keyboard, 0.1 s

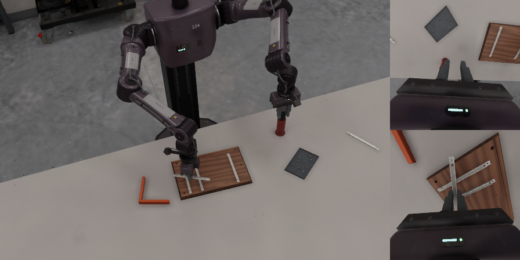R -124 1494 1067, 1 100 0, 19 0 98, 9. L 273 1298 1217, 0 100 0, -97 0 -24, 26. Base. Camera 2324, -5 75 66, 100 7 0

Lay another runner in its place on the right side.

R> d11 w6 e8 x9
